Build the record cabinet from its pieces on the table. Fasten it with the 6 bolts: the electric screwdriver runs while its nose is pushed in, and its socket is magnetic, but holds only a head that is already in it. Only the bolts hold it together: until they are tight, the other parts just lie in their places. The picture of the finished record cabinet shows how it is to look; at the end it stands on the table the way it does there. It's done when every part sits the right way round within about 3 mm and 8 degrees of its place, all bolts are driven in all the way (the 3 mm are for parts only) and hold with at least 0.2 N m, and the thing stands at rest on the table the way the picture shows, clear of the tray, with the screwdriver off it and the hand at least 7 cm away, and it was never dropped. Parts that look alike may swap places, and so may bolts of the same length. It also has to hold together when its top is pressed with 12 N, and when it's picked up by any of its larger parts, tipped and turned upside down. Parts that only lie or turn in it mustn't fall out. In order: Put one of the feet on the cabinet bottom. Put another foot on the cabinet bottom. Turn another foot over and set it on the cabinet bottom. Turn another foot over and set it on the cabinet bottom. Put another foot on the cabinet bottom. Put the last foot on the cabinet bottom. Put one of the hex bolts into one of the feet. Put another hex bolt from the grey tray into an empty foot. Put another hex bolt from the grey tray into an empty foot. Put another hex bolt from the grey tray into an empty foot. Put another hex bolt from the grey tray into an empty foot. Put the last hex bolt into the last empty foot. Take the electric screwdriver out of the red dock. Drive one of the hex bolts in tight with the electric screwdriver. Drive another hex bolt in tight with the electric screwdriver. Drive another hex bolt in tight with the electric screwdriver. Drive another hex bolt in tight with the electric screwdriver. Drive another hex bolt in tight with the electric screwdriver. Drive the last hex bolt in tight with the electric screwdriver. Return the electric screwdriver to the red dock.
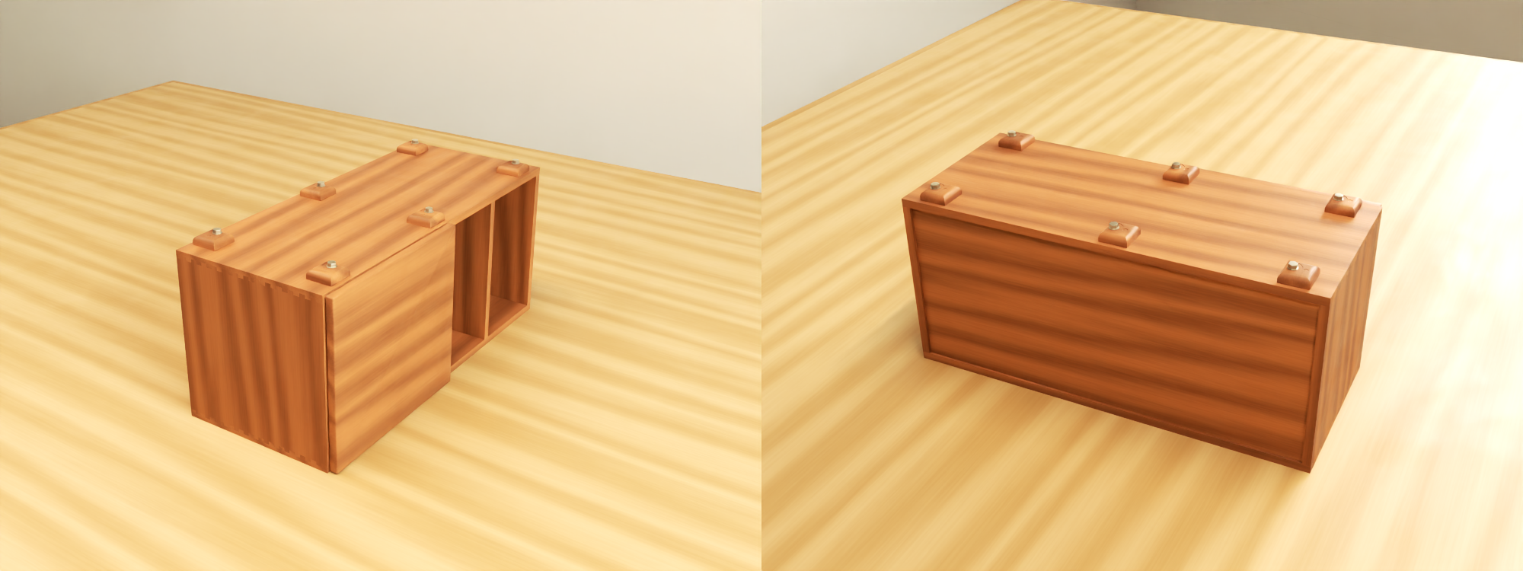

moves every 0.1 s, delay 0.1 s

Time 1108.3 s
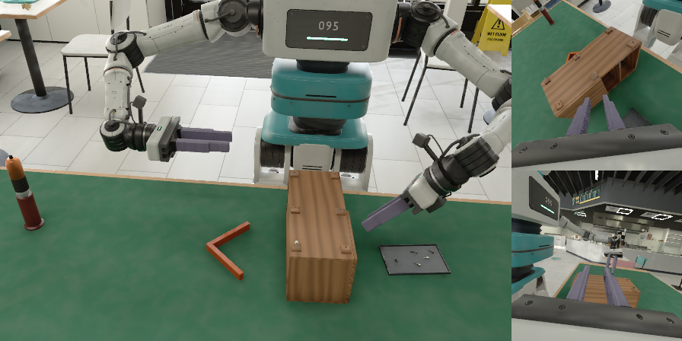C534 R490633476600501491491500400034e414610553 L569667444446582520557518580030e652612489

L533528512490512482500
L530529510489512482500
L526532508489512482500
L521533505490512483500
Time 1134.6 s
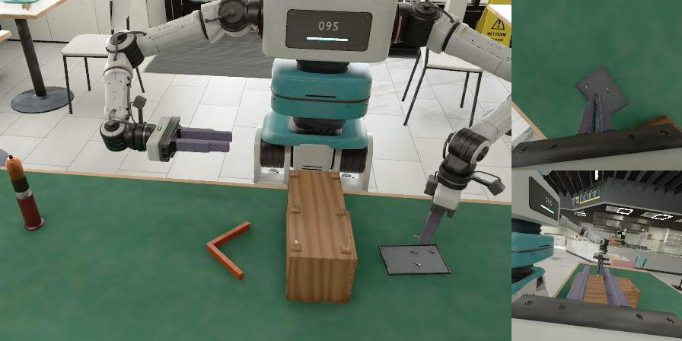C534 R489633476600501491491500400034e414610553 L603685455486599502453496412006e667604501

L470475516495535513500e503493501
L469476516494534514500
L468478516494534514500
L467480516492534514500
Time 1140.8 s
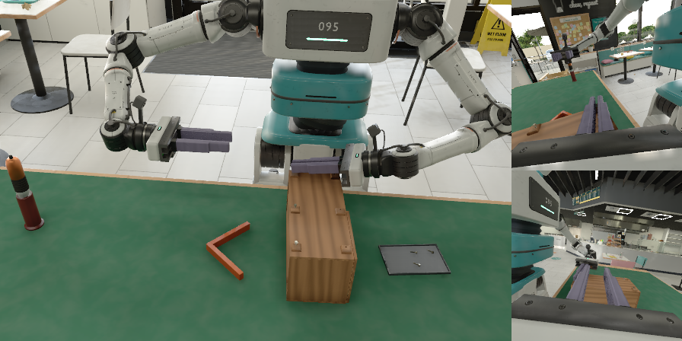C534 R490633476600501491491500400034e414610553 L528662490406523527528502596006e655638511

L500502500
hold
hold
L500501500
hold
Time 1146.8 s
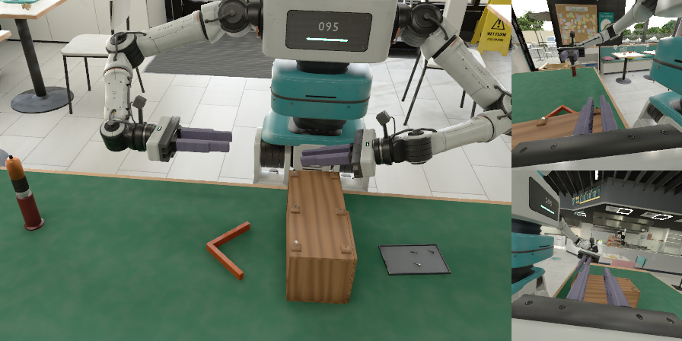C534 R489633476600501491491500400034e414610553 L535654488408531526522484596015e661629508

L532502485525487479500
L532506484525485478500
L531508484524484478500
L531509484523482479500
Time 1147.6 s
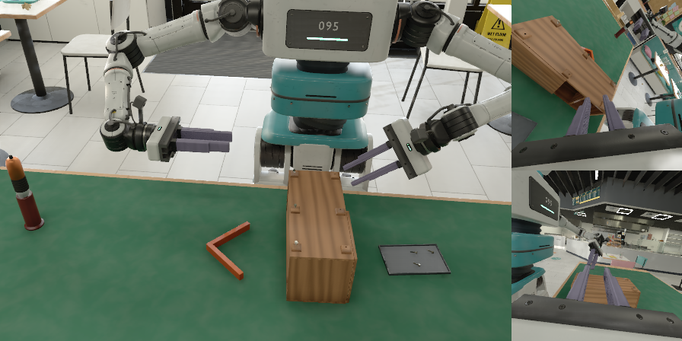C534 R490633476600501491491500400034e414610553 L562657475428566520452431555030e670607506

L532514485517475480500
L531514485516474481500
L530516485515473481500
L530517485513472481500
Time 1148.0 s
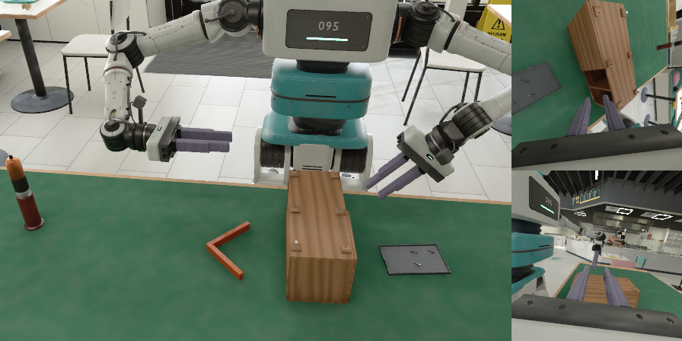C534 R489633476600501491491500400034e414610553 L576663469443580516420441512030e671602505

L530517484511471482500e498492495
L530519484510470482500
L530521486509470482500
L528522487507469483500
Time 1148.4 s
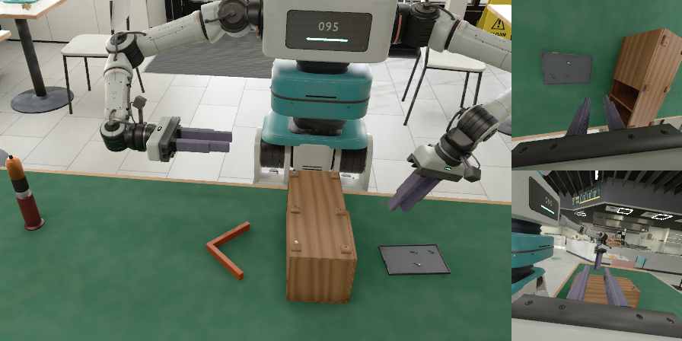C534 R490633476600501491491500400034e414610553 L589671463461591510412466465030e671600504

L526524488505468484500
L523527489503468484500
L520528492501468484500
L514525494500470486500
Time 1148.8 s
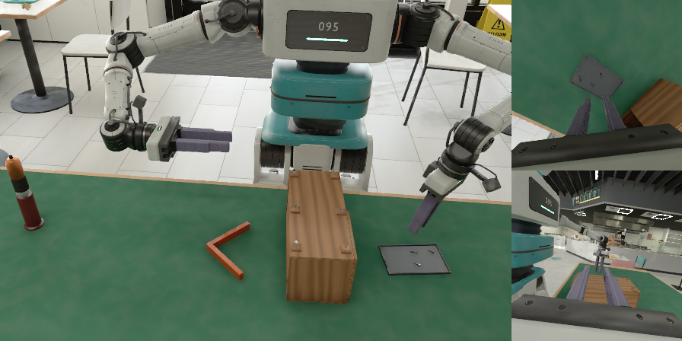C534 R490633476600501491491500400034e414610553 L600681457481598505434491426030e669601501

L509521496499474489500
L506517498499481492500
L503513499499488494500
L501509499499494497500
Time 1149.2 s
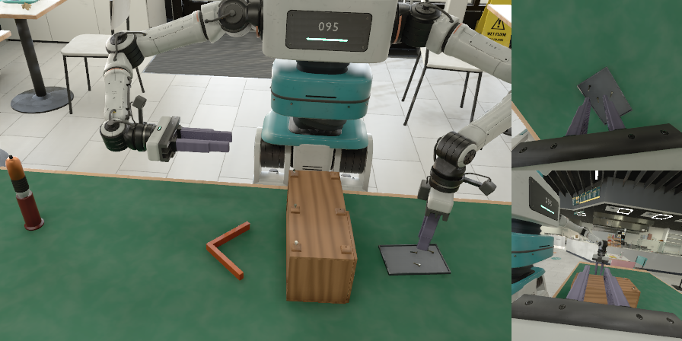C534 R489633476600501491491500400034e414610553 L604691455497600500466499406030e665604497

L500507500
hold
hold
hold
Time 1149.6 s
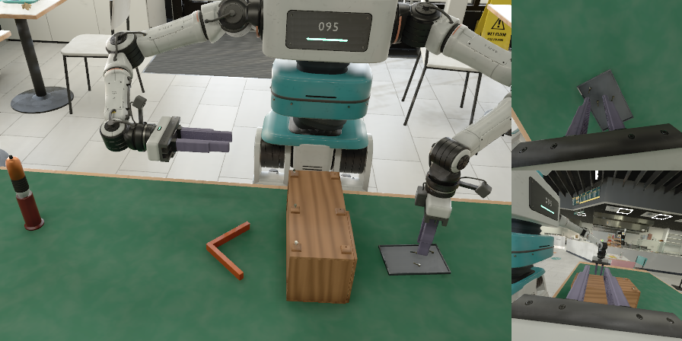C534 R490633476600501491491500400034e414610553 L605694455500600499471499404030e663606497

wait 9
L500500500500500500482
L500503499500502500500
L499506499500503500500e498499498
L499507500500503500500
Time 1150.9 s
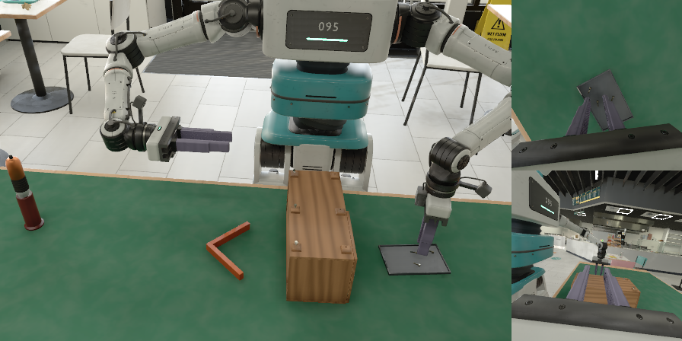C534 R490633476600501491491500400034e414610553 L605694455500600499470499405030e663606497

L500506499500503500500
L500506500500502500500
L500505500
L500503500500501500500
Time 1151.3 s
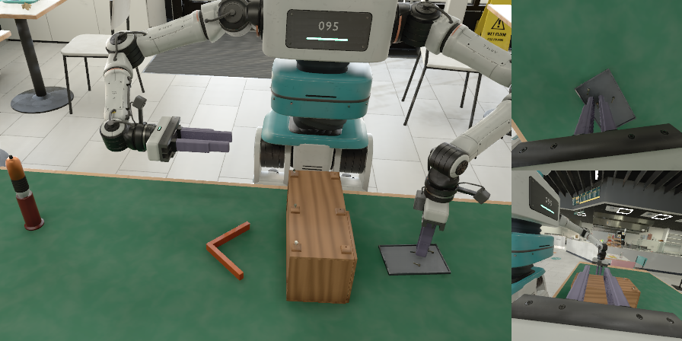C534 R490633476600501491491500400034e414610553 L605697455500600499466499406012e662606496

L500502500
L499503500
L499503500
L500503500
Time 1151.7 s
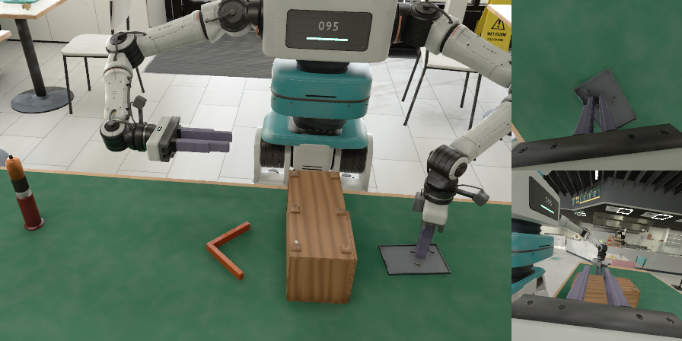C534 R490633476600501491491500400034e414610553 L604699455500600499465499406012e662607496

L500502500
hold
L500501500500500500488
hold
hold
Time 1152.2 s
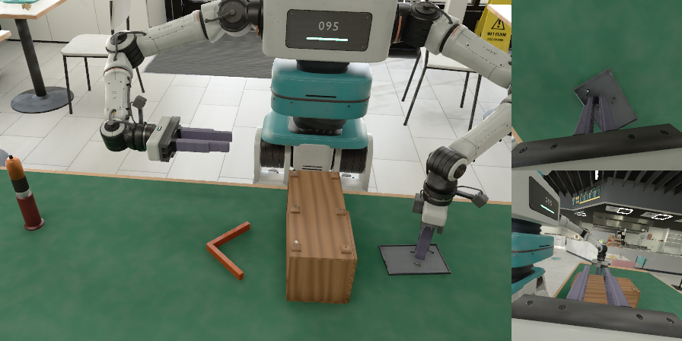C534 R490633476600501491491500400034e414610553 L604699455500600499465499406012e662607496

hold
L500501500
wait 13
L500498500
L500494500
L499488499499504502500
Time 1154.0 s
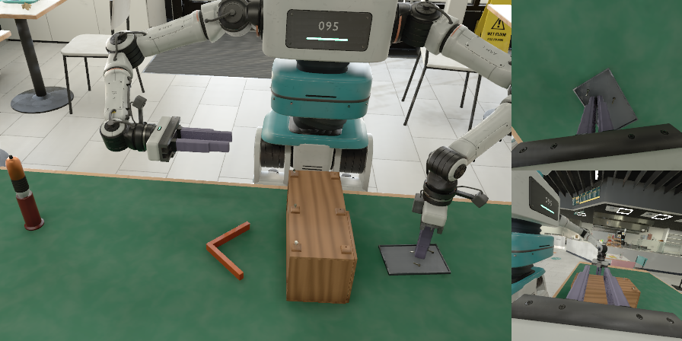C534 R490633476600501491491500400034e414610553 L604699455500600500465499406006e662607496

L497484499498510504500
L493478496497518507500
L488471493496525510500
L483467490494531512500
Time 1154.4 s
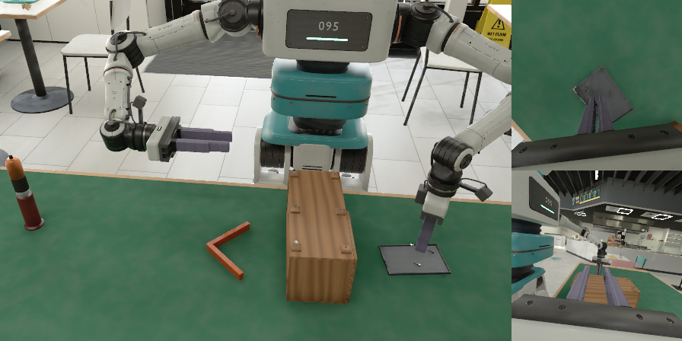C534 R490633476600501491491500400034e414610553 L603692454494600497452494413006e665604498

L479466487491534513500
L476468484489534513500
L474469482487533512500
L472470481485533511500e499494498
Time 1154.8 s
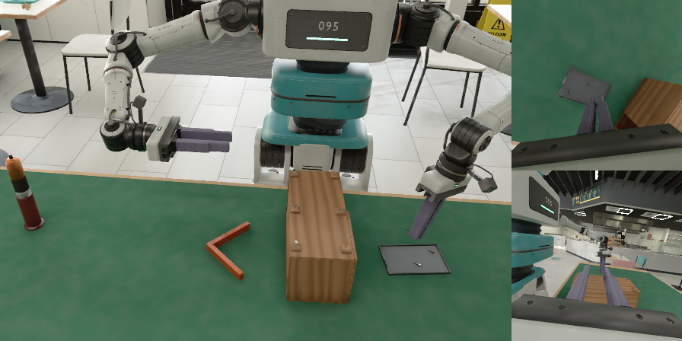C534 R490633476600501491491500400034e414610553 L595678449473596493419473448006e668600501

L470470481483533511500
L469472481481532511500
L469475482480531511500
L467476482478530510500
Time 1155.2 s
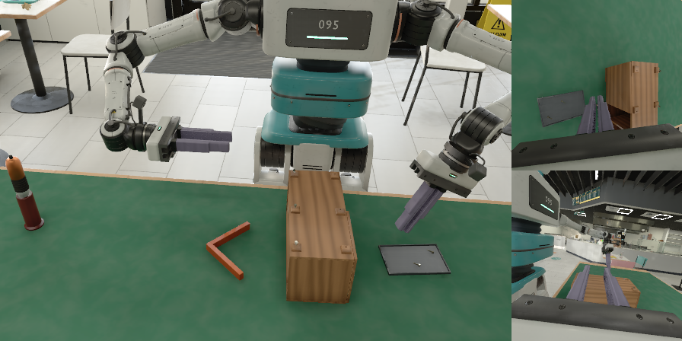C534 R490633476600501491491500400034e415609553 L583665440453587488412453500006e667599499

L466478482476529510500
L464481481474527509500
L463485481473526509500
L466491484472525509500
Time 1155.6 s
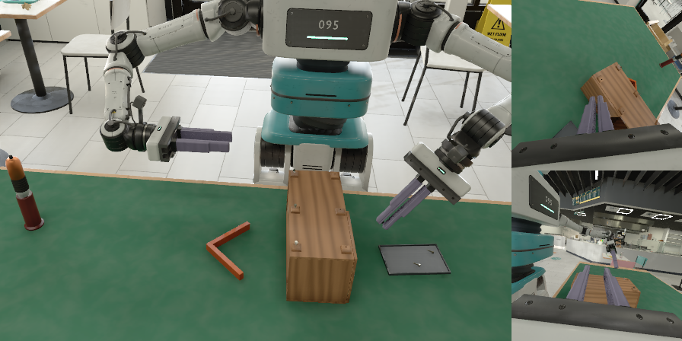C534 R490633476600501491491500400034e415609553 L568656432435575484431451554006e663603496

L471498487470523509500
L478503491470520508500
L485505494472517506500
L491505496477513505500
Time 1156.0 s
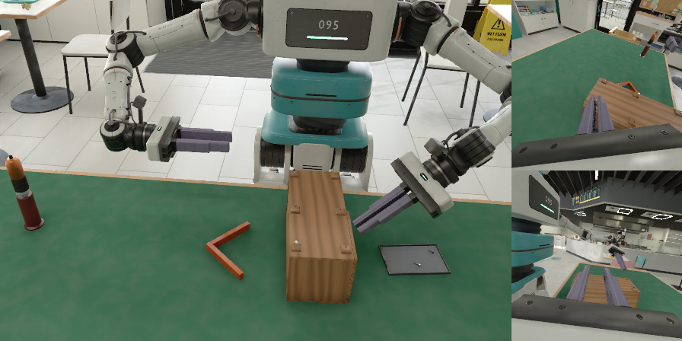C534 R490633476600501491491500400034e415609553 L555654426421558481461477589006e658612494

L494505498484509504500
L496504499492505502500
L498502500497501500500
hold
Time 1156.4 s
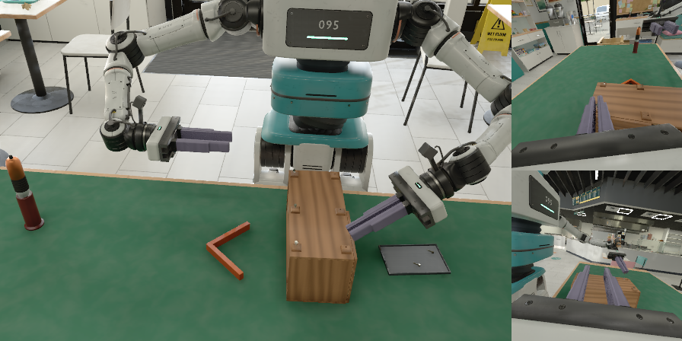C534 R490633476600501491491500400034e415609553 L552657424415548479476499597006e656619496

hold
hold
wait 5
L498502499
L493505498
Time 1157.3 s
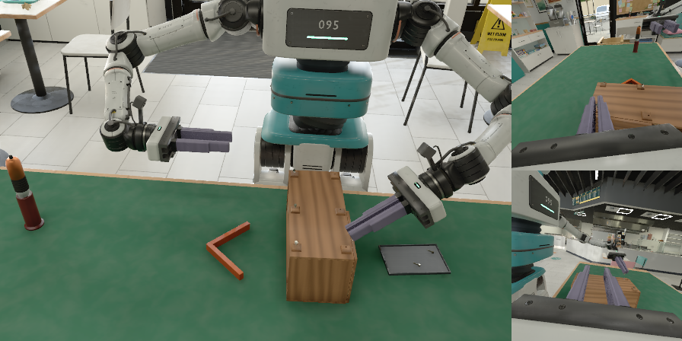C534 R490633476600501491491500400034e415609553 L552657424415548479475499597006e656619496

L492506498
L494505498
L498504499
L500504500
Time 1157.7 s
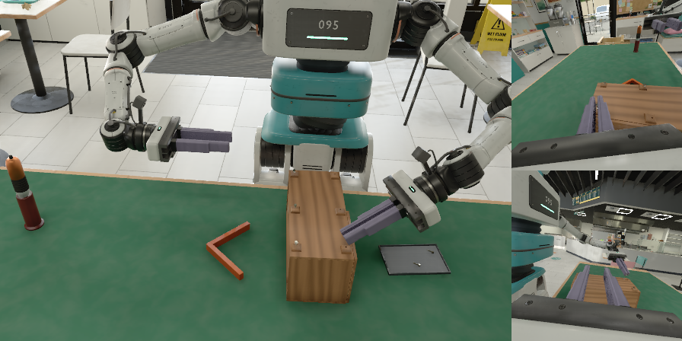C534 R489633476600501491491500400034e415609553 L549659423415548479475499597006e654620495

L500503500
L500502500
L500502500
hold
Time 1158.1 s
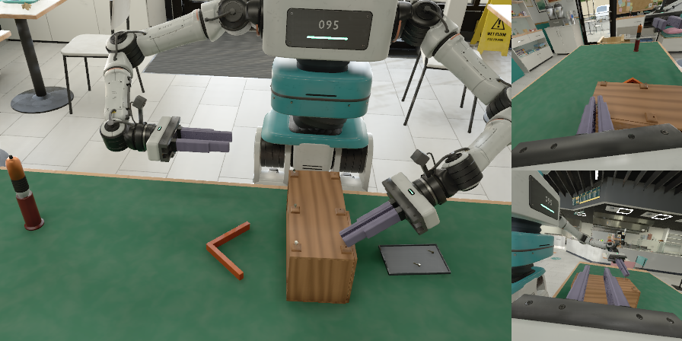C534 R490633476600501491491500400034e415609553 L549660423415548479475499597006e654621495

L499501500
L498501500
hold
L498501500
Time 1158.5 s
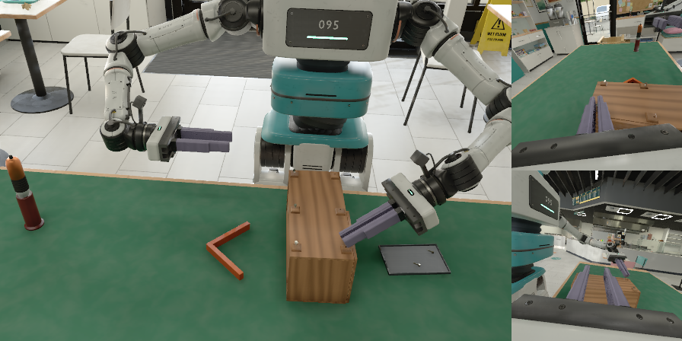C534 R490633476600501491491500400034e415609553 L549660423415548479475499597006e653621495

L499501500500501502500
L500501500499501505500
L501501500498500507500
L501500500497500510500
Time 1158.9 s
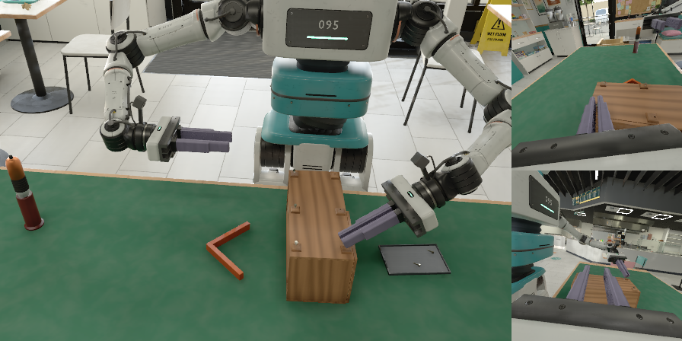C534 R489633476600501491491500400034e415609553 L549661423413545479476499597006e653623496

L502500501497500511500
L502500501498500511500
L502501501498500510500
L502501500498500508500
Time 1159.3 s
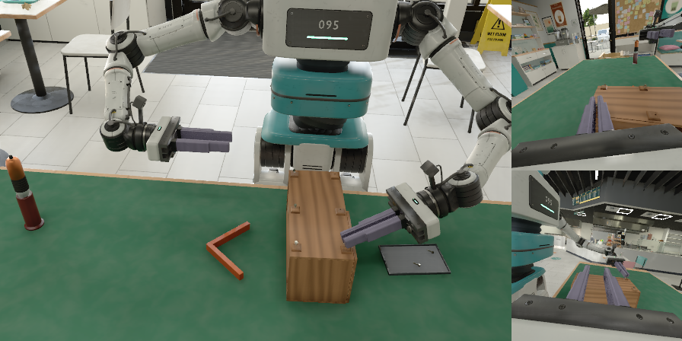C534 R490633476600501491491500400034e415609553 L550661423407531477476499597006e652631501

L502500500499500505500e499508504
hold
hold
hold
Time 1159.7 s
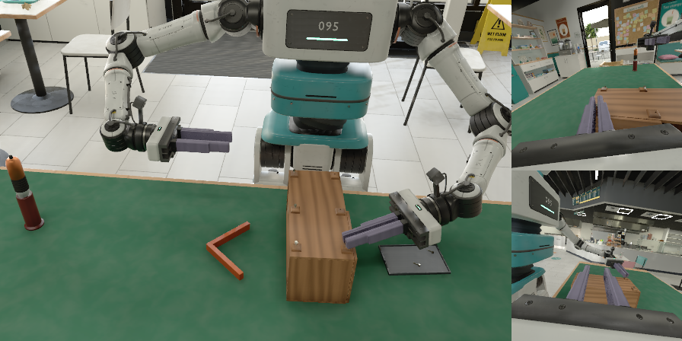C534 R489633476600501491491500400034e414610553 L550661423405522477476499597006e651635504

hold
hold
L500501500499500502500
L501501500499499504500
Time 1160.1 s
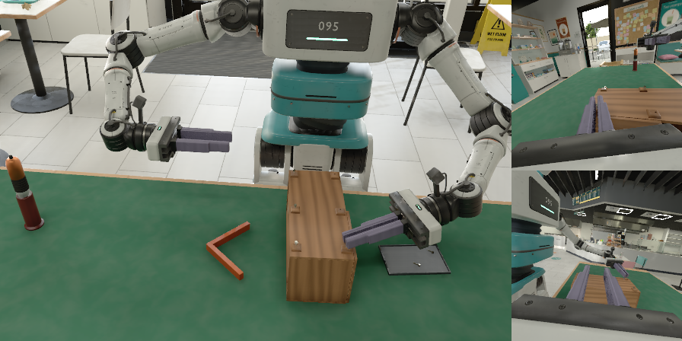C534 R489633476600501491491500400034e414610553 L550661423405523477476499597006e651635504

L502502501499499505500
L501502501499500504500
L501502500
L501501500
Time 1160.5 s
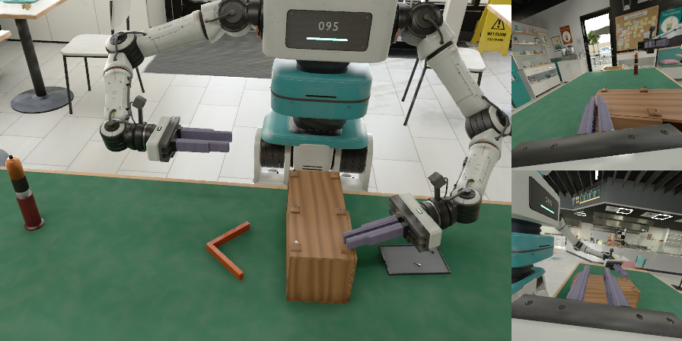C534 R489633476600501491491500400034e414610553 L550662424404516476476500597006e649639506

L501501500500500500500
hold
hold
L500501500500500500500
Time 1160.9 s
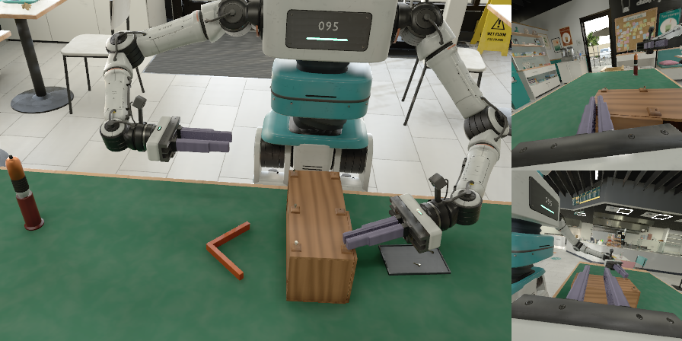C534 R489633476600501491491500400034e414610553 L551662424404515476476500597006e649639506

hold
hold
hold
hold
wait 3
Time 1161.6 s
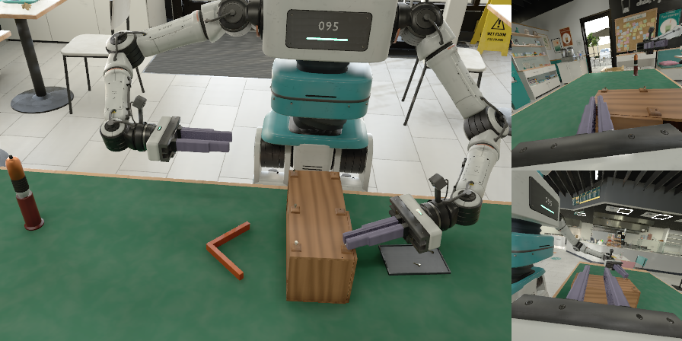C534 R490633476600501491491500400034e414610553 L551662424404515476476500597006e648639506

hold
hold
hold
hold
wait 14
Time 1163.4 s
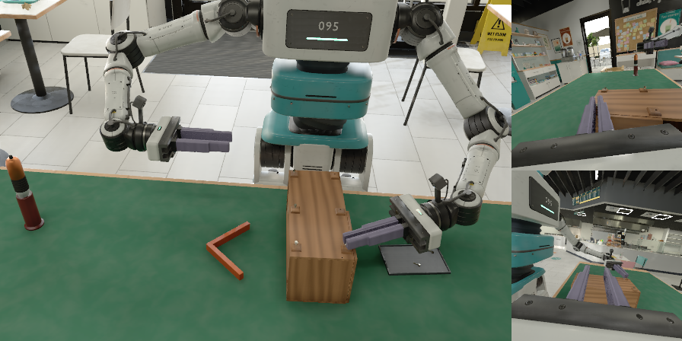C534 R490633476600501491491500400034e414610553 L551662424404515476476500597006e648639506

hold
hold
hold
hold
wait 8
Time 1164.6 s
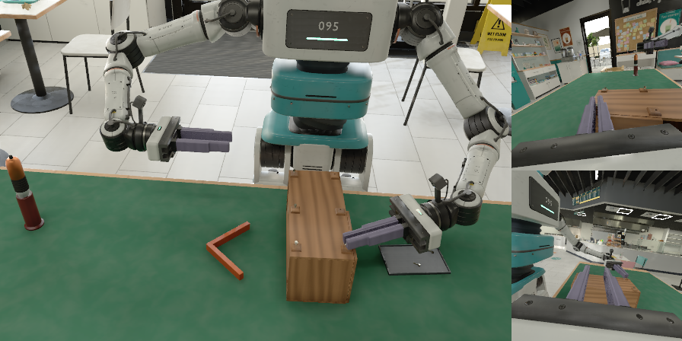C534 R490633476600501491491500400034e414610553 L551662424404515476476500597006e648639506

L500501500500500500514
L500501500500500500509
L501498500
L502493501
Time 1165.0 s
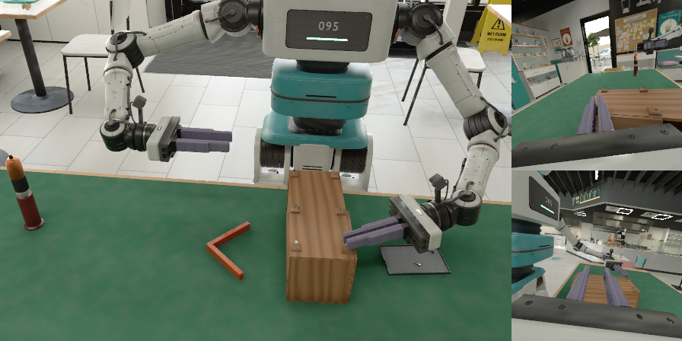C534 R489633476600501491491500400034e414610553 L551662424404515476476500597006e648639506

L505486502503500498500
L509481503507499496500
L515483505513497494515
L522492509521494491500
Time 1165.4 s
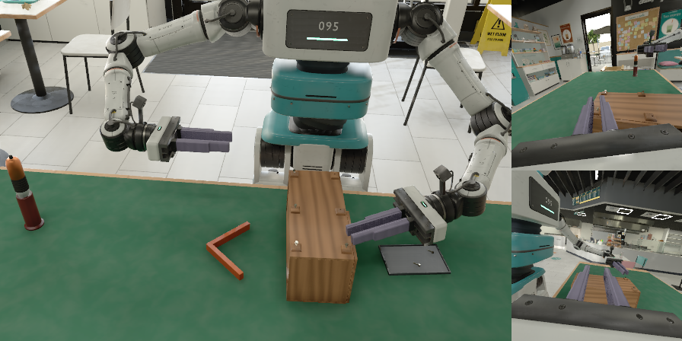C534 R490633476600501491491500400034e414610553 L553657424405519476475495597015e653635505

L527501511526491489500
L530507511528488487500
L530512510529486486500
L529516509529483487500
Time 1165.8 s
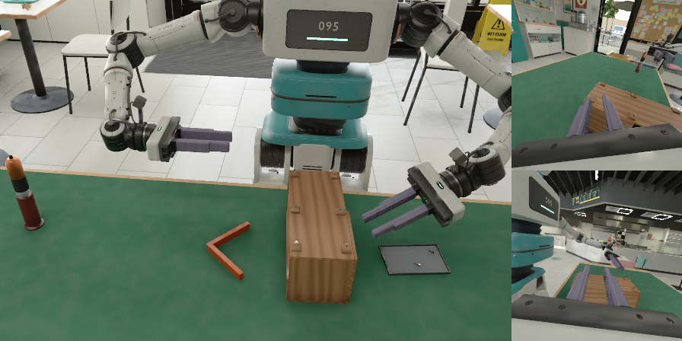C534 R490633476600501491491500400034e414610553 L564656429413543475460467585030e666618506

L528518510527481487500
L527519511526480486500
L527520510524478486500
L527521509522476486500
